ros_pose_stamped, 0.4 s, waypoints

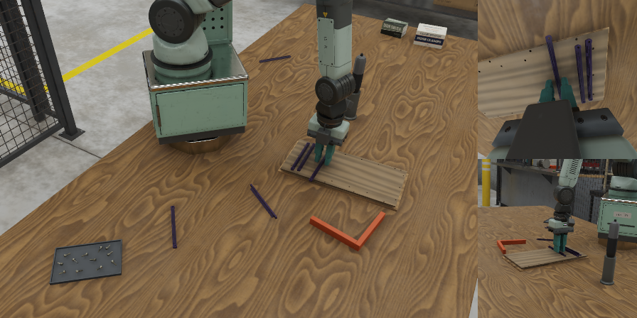R 229 307 35, 0 0 -100, -69 -72 0, 18. Camera 1068 -148 809, -74 19 -65, 24 97 1
pose: {position: {x: 0.2292, y: 0.3075, z: 0.0345}, orientation: {x: -0.929, y: 0.371, z: 0.000, w: 0.002}}
gripper: {position: 0.0176}

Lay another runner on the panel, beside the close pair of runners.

pose: {position: {x: 0.2293, y: 0.3075, z: 0.0325}, orientation: {x: -0.929, y: 0.371, z: 0.000, w: 0.003}}
gripper: {position: 0.0000}
